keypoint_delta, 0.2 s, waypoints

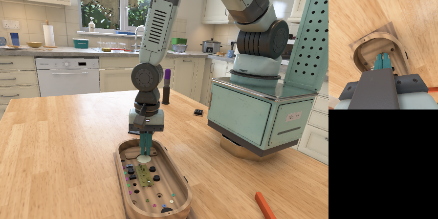R -35 322 517, 0 100 2, 100 0 8, 5. Camera 370, 2 35 94, 100 -7 0

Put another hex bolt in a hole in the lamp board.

R501501499504500500495500499
